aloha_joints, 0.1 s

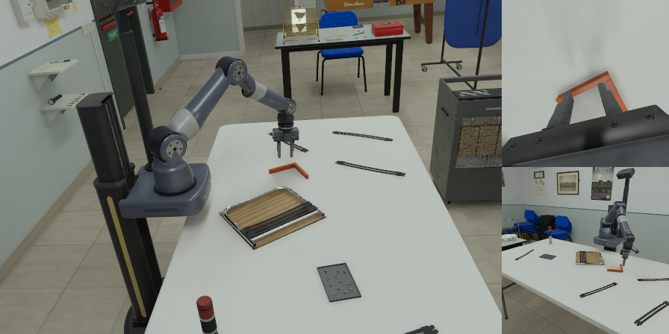R joints -43 64 62 0 60 121, 462 372 69, -7 -7 -99, 98 20 -8, 44. Torso joints 531. Base. Camera 556 -1395 986, -13 87 -48, 99 9 -10
[-0.747, 1.112, 1.087, 0.000, 1.041, 2.118, 0.40, 0.531, 0.000, 0.000, 0.000]

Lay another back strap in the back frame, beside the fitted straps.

[-0.817, 1.168, 0.964, 0.003, 1.089, 2.052, 0.40, 0.531, 0.000, 0.000, 0.000]
